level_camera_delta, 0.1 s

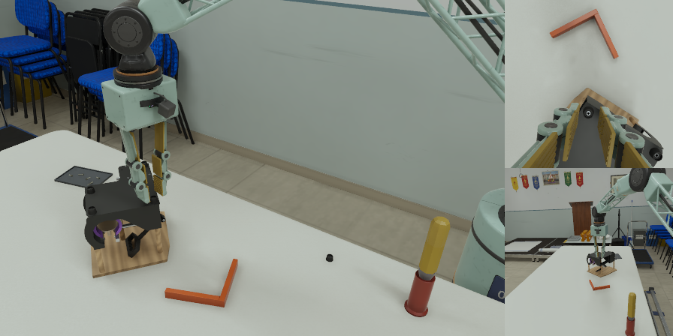R -212 496 780, 0 100 0, -71 0 -70, 30. Base. Camera 1461, 1 49 87, 100 -2 0

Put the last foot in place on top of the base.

R500483500500500499503 B500500500
